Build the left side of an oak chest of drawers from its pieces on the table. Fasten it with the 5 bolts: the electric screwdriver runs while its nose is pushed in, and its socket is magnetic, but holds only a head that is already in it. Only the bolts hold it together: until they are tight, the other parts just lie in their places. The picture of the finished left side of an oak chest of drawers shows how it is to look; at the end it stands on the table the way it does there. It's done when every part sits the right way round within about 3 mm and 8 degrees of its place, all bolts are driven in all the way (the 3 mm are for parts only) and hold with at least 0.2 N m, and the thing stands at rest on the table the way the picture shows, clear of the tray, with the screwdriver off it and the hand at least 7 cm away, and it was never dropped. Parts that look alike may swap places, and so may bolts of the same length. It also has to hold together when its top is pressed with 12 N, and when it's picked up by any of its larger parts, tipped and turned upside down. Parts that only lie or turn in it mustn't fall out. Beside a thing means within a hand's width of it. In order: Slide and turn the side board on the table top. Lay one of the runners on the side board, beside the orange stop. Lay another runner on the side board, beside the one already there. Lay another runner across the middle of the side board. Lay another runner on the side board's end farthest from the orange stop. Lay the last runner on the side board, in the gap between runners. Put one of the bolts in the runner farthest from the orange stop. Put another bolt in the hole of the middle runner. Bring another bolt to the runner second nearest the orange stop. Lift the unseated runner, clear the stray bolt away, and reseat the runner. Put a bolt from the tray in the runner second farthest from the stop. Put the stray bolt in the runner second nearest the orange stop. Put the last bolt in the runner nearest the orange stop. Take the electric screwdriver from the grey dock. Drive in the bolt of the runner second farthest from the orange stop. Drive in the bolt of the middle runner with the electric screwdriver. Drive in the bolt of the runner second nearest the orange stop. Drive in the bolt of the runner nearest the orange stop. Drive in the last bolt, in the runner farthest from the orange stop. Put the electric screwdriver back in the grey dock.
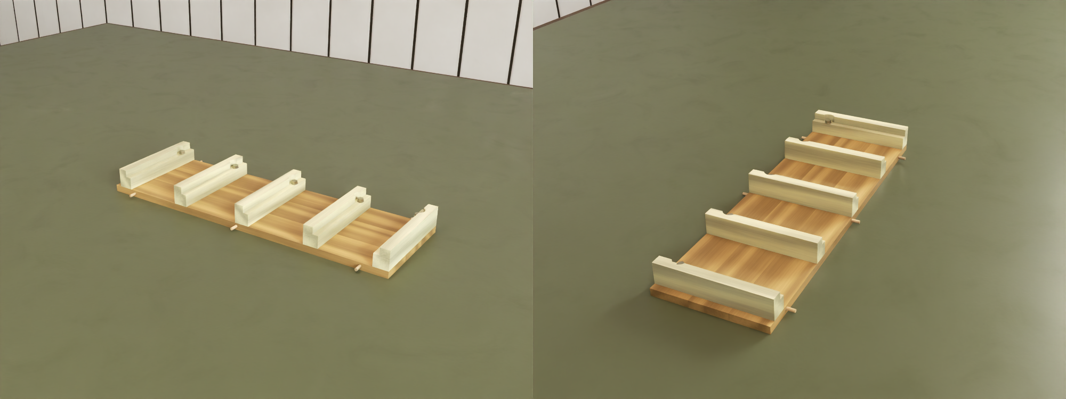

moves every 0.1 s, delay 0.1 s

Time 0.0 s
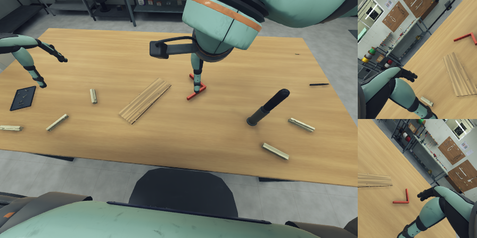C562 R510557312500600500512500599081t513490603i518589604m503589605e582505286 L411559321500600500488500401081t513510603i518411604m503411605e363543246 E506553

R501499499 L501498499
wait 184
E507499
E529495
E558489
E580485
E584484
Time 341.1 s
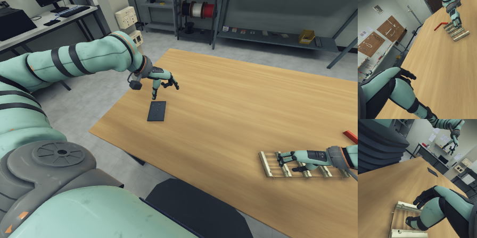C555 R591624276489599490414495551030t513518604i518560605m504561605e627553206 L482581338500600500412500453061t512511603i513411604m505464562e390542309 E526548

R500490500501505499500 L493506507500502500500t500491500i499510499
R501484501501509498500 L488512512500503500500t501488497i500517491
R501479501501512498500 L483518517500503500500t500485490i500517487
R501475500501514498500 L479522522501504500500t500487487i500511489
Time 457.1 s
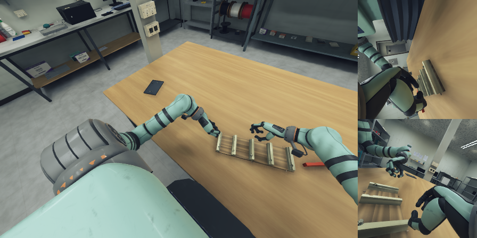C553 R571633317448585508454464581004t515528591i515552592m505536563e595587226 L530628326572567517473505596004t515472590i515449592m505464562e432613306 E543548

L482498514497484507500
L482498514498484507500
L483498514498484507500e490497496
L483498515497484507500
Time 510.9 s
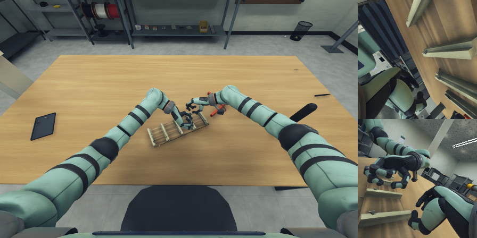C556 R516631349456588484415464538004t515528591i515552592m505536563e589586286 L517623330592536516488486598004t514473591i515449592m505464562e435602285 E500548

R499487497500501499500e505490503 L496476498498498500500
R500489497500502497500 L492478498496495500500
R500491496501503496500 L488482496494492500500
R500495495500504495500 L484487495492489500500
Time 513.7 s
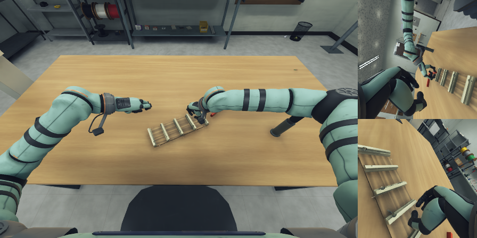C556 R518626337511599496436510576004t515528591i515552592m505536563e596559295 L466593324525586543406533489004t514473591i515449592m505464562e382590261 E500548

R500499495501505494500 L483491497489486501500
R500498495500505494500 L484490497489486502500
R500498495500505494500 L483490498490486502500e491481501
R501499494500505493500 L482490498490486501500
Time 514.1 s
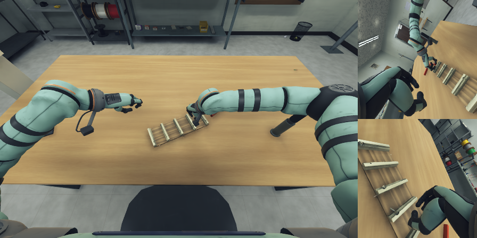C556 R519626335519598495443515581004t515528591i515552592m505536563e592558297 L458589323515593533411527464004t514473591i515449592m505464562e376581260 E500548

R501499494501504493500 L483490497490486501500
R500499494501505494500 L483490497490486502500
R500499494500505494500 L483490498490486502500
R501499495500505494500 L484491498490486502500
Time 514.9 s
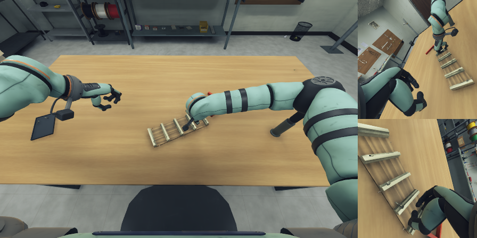C556 R519627331538592492460524588004t515528591i515552592m505536563e582555302 L441583321501600504436504423004t514473591i515449592m505464562e368557258 E500548

R501505497501502497500 L493495498496494501500
R502506498 L497497498498497501500
R502504499 L499498499
R501501499
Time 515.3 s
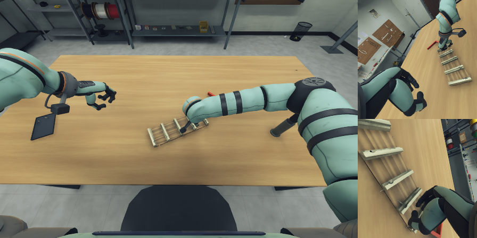C556 R520630330540591491462525589004t515528591i515552592m505536563e580557302 L438582320500600501441501420004t514473591i515449592m505464562e368554258 E500548

hold
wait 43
R500500499
R498502499
R496506498500498500500
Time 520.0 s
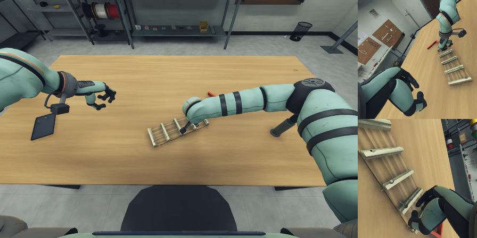C556 R519630330540591492462525589004t515528591i515552592m505536563e580557302 L438582321500600501440501420004t514473591i515449592m505464562e368554258 E500548

R495509496500497501500
R494510496500497501500
R493511496501497501500
R495510496501497501500
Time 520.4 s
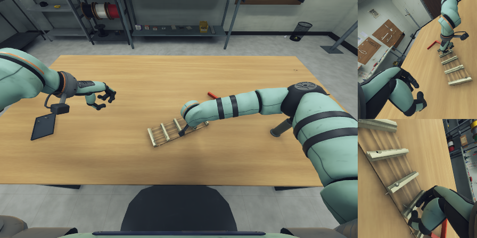C556 R517635330540591493459525588004t515528591i515552592m505536563e578561302 L438582321500600501440501420004t514473591i515449592m505464562e368554258 E500548

R498508498500497500500
R501506500
R502504500
R502502500
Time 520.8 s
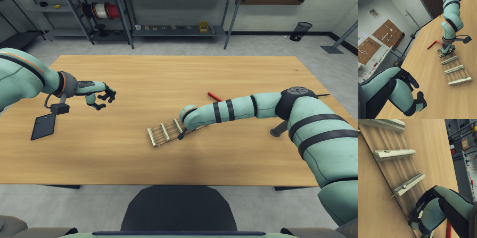C556 R515639329540592495456524586004t515528591i515552592m505536563e577564302 L438582321500600501440501420004t514473591i515449592m505464562e368554258 E500548

R502501500
hold
hold
hold
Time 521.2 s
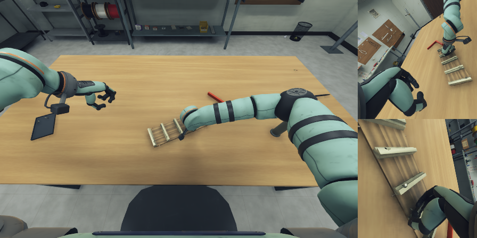C556 R516640330540592495456524586004t515528591i515552592m505536563e577565301 L438582321500600501440501420004t514473591i515449592m505464562e368554258 E500548

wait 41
R502499499
R504500499
R504501499
R504501499
R503501499
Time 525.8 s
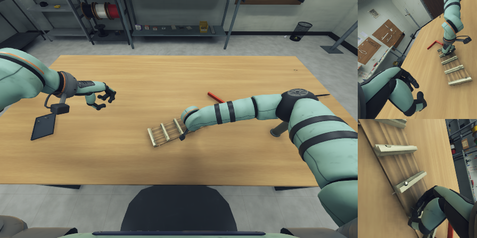C556 R517641330540592495456524586004t515528591i515552592m505536563e578565301 L438582321500600501440501420004t514473591i515449592m505464562e368554258 E500548

hold
hold
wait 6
R501498499
hold
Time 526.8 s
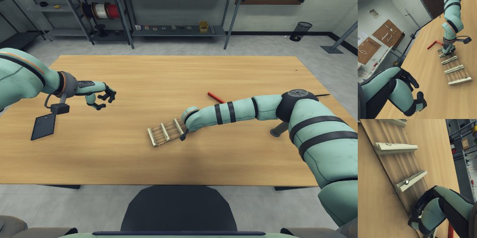C556 R517641329540592495456524586004t515528590i515552592m505536563e578565301 L438582321500600501440501420004t514473591i515449592m505464562e368554258 E500548

hold
hold
hold
hold
hold
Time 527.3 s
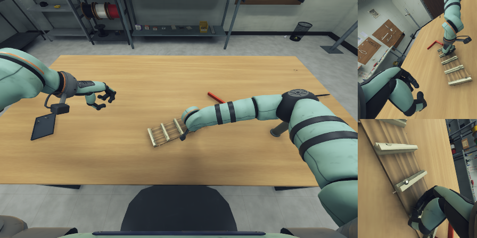C556 R517641329540592495456524586004t515528590i515552592m505536563e578565301 L438582321500600501440501420004t514473591i515449592m505464562e368554258 E500548

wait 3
Rt500504500i500496500
Ri500495500
Rt500504500
Rt500503500i501495500
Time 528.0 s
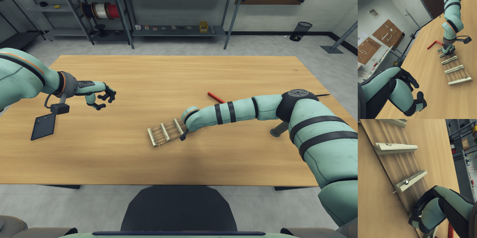C556 R517641329540592495456524586000t515531591i515548592m505536563e578565301 L438582321500600501440501420004t514473591i515449592m505464562e368554258 E500548

Rt500503500i501495500
Rt500503500
Rt500504500
Rt500501499i500499499
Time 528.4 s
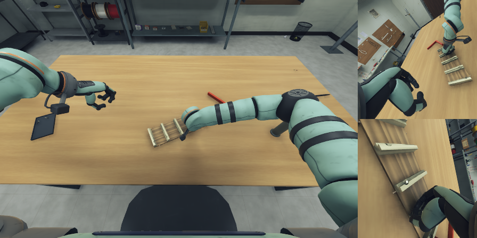C556 R517641329540592495456524586000t515533591i516544592m505536563e578565301 L438582321500600501440501420004t514473591i515449592m505464562e368554258 E500548

Rt500503497i500496497m500500498
Rm500500497
Rt500504497i501495497
Rm500500497
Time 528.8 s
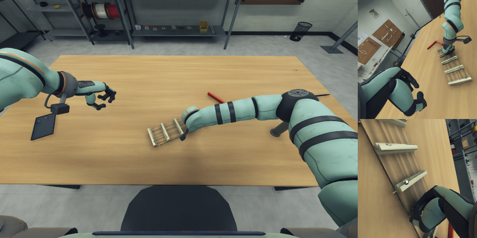C556 R517641329540592495456524586000t515533590i516544592m505536560e578565301 L438582321500600501440501420004t514473591i515449592m505464562e368554258 E500548

Rm500500497
hold
Rm500500497
hold
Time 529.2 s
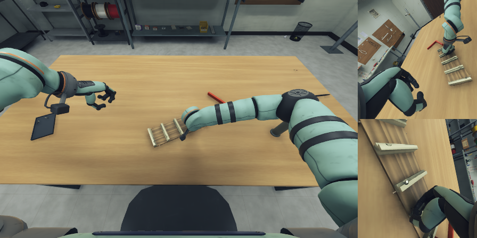C556 R517641329540592495456524586000t515533590i516544592m505536557e578565301 L438582321500600501440501420004t514473591i515449592m505464562e368554258 E500548

R500498499m500500497
R500496499
R499495498t501504498m500501498
R499494498
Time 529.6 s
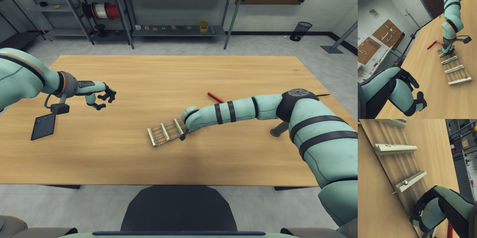C556 R517640329540592495456524586000t515533590i516543592m505537554e578565301 L438582321500600501440501420004t514473591i515449592m505464562e368554258 E500548

R498491498
R498487498
R498484498
R499484498
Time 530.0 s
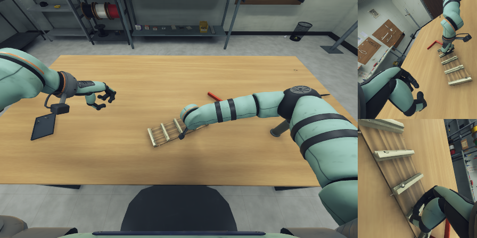C556 R516636329540592495456524586000t515533590i516543592m505537553e578563302 L438582321500600501440501420004t514473591i515449592m505464562e368554258 E500548

R500485499e500488502
R500487500 Le501505503
R501491499
R501494499
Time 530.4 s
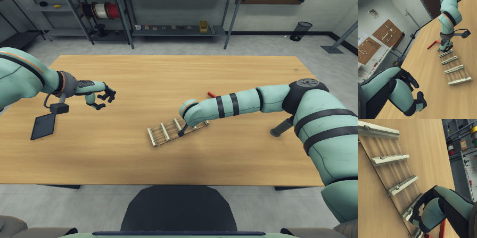C556 R515630328540592495456524586000t515533590i516543592m505537553e578557303 L438581320500600500440501420004t514473591i515449592m505464562e368554258 E500548

hold
hold
R501499499
hold
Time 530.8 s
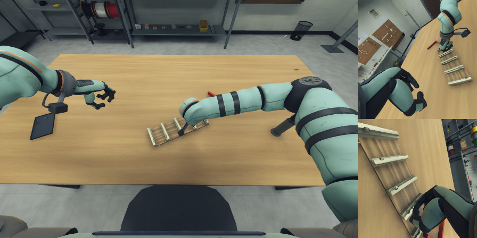C556 R515629328540592495456524586000t515533590i516543592m505537553e578557303 L438581320500600501440501420004t514473591i515449592m505464562e368554257 E500548

hold
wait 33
Ri501496498
hold
hold
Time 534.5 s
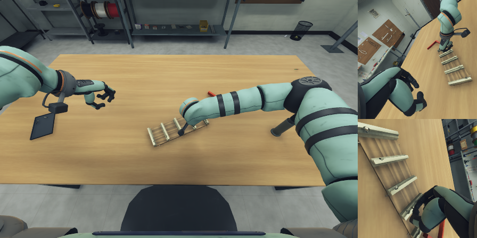C556 R515629328540592495456524586000t515533590i516543592m505537553e578557303 L438581320500600501440501420004t514473591i515449592m505464562e368554257 E500548

hold
hold
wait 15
Rt501505498
hold
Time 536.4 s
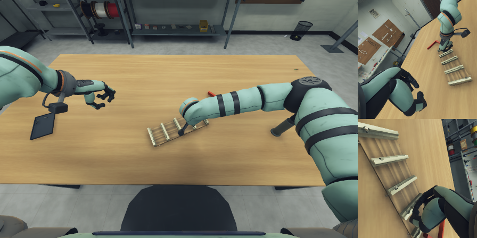C556 R515629328540592495456524586000t515533590i517543592m505537553e578557303 L438581320500600501440501420004t514473591i515449592m505464562e368554257 E500548

hold
hold
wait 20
Ri500497498 L502499499499501500500
R499499498501500500500 L504500499499503500500
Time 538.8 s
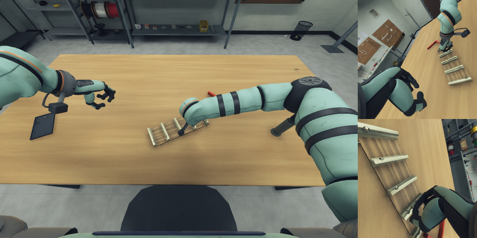C556 R515629328540592495456524586000t515533591i517543592m505537553e578557303 L438581320500600500440500420004t514473591i515449592m505464562e368554258 E500548

R498499497501499499500 L506501500500506500500
R497498497502498498500 L508503500500508500500
R496498496503497498500m500500501 L511505500500511499500
R494498495503496498500 L514506501500514499500
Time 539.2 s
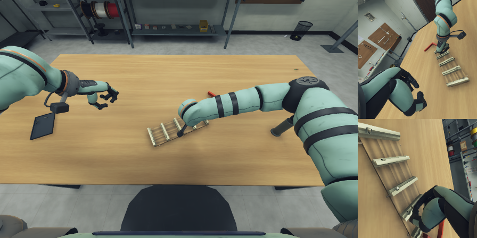C556 R514629328541591497455524586000t515533591i516543592m505537553e577557303 L441582320500600499434500425004t514473591i515449592m505464562e369556260 E500548

R492498494503496497500 L517507501499516500500
R492498494503496496500 L518508501499517500500
R492498494503496496500 L518508501499518499500
R492499493503496496500 L518508501499518499500
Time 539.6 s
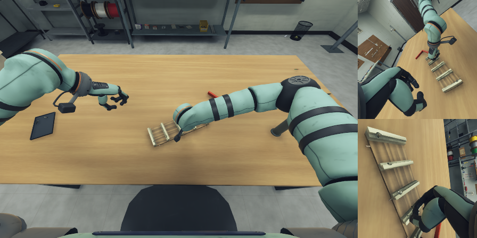C556 R511629326546589504451522584000t515533591i516543592m505537554e572557304 L447586321501600498418499443004t514473591i515449592m505464562e373563266 E500548

R492499493503496496500 L518508501499518499500
R491498494503496496500 L518509500499518499500
R491498494503496497500 L519509500499518499500e519516516
R492498494503496497500 L519509500500518499500
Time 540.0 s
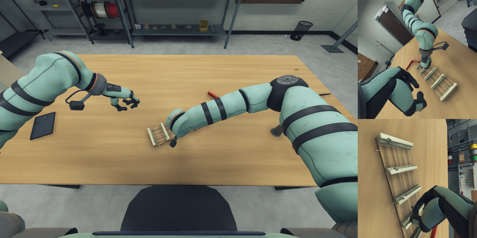C556 R507629324551585511447522582000t515533591i516543592m505537554e566557305 L455591322501600496405500468004t514473591i515449592m505464562e379569274 E500548

R492498493504496496500 L519510500500518500500
R491499493504496496500 L519510501499518500500
R491498494503496496500 L519509502499518499500
R491498494503495496500 L519509502499518499500
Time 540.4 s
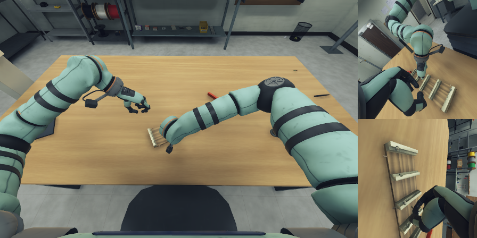C556 R503630323555582518443520580000t515533591i516543592m505537554e560558306 L463597323500600494400500496004t514473591i515449592m505464562e388575281 E500548

R492498493503495497500 L518509501499517499500
R492498493503496497500 L518509500500517499500
R492498494504496496500 L518509500500518500500
R491498494504496496500 L517509501499518500500
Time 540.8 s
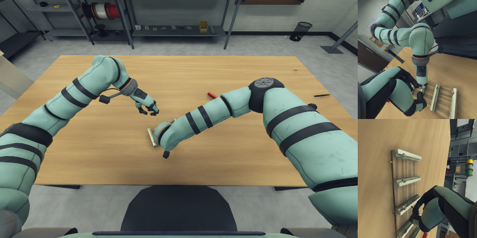C556 R499629320558577526439520576000t515533591i516543592m505537554e554559305 L471602323500600492403502524004t514473591i515449592m505464562e397578288 E500548

R492498494503496496500 L517509501499518499500
R493498494503496496500 L517509500500518499500
R493498494504495496500 L517510498500518500500
R493498495504495496500 L516510496499517500500e526505510
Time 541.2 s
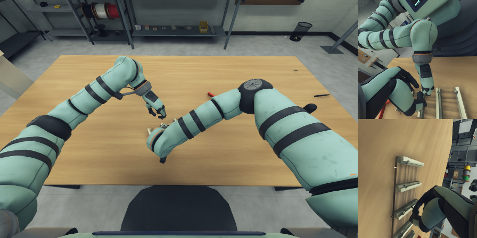C556 R495629318561572533435521573000t515533591i516543592m505537554e548559305 L478607324499600491414503550004t514473591i515449592m505464562e408578294 E500548

R493498497504495496500 L516511495499517499500
R494498497504494495500 L515512494500518499500
R495498497505494495500 L513512494500518500500
R495498497505494495500 L512512493499518500500
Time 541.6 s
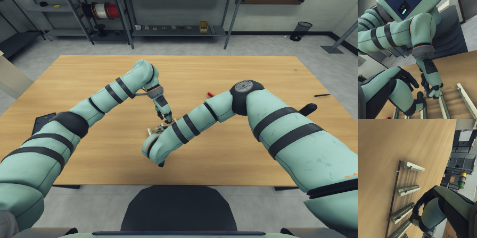C556 R492628318563565543431521569000t515533591i516543592m505537554e543559304 L485612322497599490431505572004t514473591i515449592m505464562e419580298 E500548

R495498498505494495500 L512512493499518499500
R494498498505494495500 L512513493500518499500
R495498498504494494500 L513513494500518500500
R496498498504494494500 L514513494499518500500
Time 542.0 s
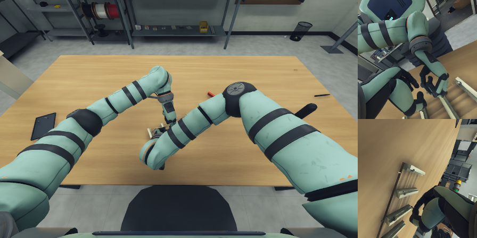C556 R489628317563555554426523563000t515533591i516543592m505537554e537560303 L491620319494599490457507590004t514473591i515449592m505464562e432580300 E500548

R496498498505494495500 L513513493500518499500
R495499497505494495500 L512513492500517499500
R495499497505495495500 L511513492500516500500
R495499498504495495500 L510513493500516500500
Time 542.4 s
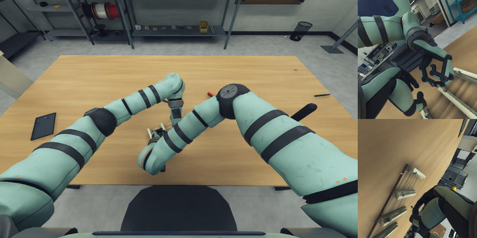C556 R487627317563547563423525559000t515533591i516543592m505537554e534560302 L495626316493599490480509598004t514473591i515449592m505464562e440580301 E500548

R496501499503495496500 L510513494499514499500e522498500
R497503498503496497500e493500497 L509512495499511499500
R498503498502497498500 L506510496500508500500e514498499
R498503499501498499500 L503507497501505500500
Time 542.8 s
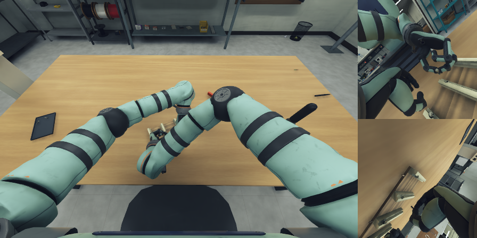C556 R484628317561539569421527554000t515533591i516543592m505537554e530561300 L500632314491599489502511599004t514473591i515449592m505464562e449580300 E500548

R499502499501499499500 L502505498
R500501499t500504497 L501502499
L500500499
R501499498
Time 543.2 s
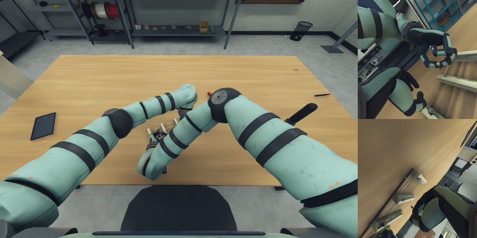C556 R484630317560537571420527553000t515533591i516543592m505537554e529561300 L501635314491599490506510599004t514473591i515449592m505464562e452580299 E500548

L500499499500501500500
hold
hold
hold
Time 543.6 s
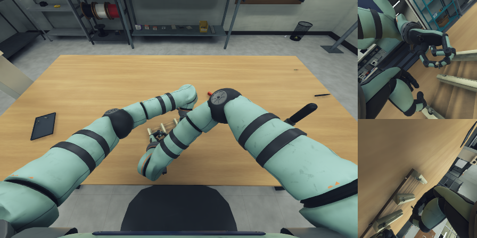C556 R484630317560537571420527553000t515533590i516543591m505537554e529562300 L501635314491599490507510599004t514473591i515449592m505464562e452580299 E500548

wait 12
Ri500497499
hold
hold
hold
hold
hold
hold
hold
hold
hold
hold
hold
Rt499504497
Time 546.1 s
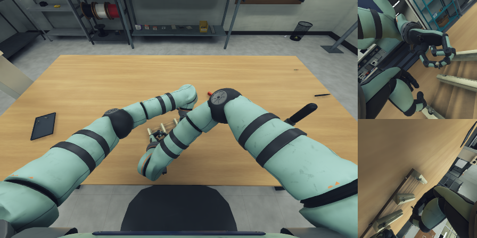C556 R484630317560537571420527553000t515533590i516543592m505537554e529562300 L501635314491599490507510599004t514473591i515449592m505464562e452580299 E500548

hold
hold
hold
Rt501504498
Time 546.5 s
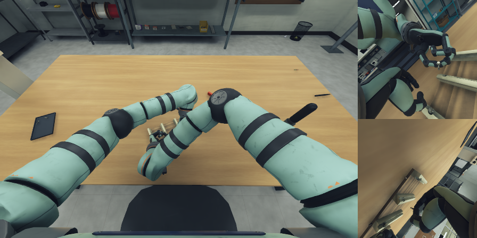C556 R484630317560537571420527553000t514534590i516543592m505537554e529562300 L501635314491599490507510599004t514473591i515449592m505464562e452580299 E500548

hold
hold
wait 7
Ri501496498
Rt502503499
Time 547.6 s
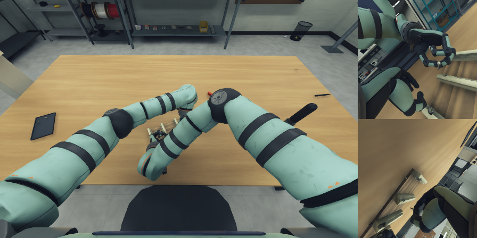C556 R484630317560537571420527553000t514534590i516543592m505537554e529562300 L501635314491599490507510599004t514473591i515449592m505464562e452580299 E500548

hold
hold
hold
hold
